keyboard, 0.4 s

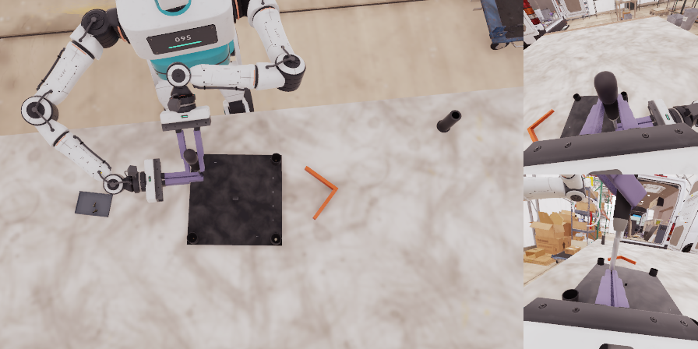R -205 1273 341, 98 15 13, 13 0 -99, 3. L -195 1123 328, 11 57 -81, -99 1 -13, 29. Base. Camera 1375, -1 96 26, 100 1 0

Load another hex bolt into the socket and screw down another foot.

R> z14 L> r2 x29
